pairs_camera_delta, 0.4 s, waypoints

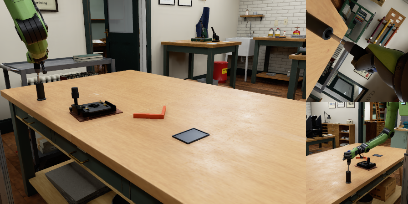R -597 -234 1395, 18 -17 97, -98 4 19, 0, tips 35 65 102, 19 34 73, 5 34 73, -9 29 68. Base. Camera 389, -1 -96 -29

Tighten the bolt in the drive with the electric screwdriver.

position x=+0 y=-56 z=-15 rotation rx=-0.4 ry=-2.6 rz=-0.8 thumb thumb_x=-4 thumb_y=+10 thumb_z=-7 index index_x=-1 index_y=+9 index_z=-18 middle middle_x=+0 middle_y=+7 middle_z=-22 ring ring_x=-1 ring_y=+10 ring_z=-22 | base forward=+0 left=+0 turn_left=+0.0
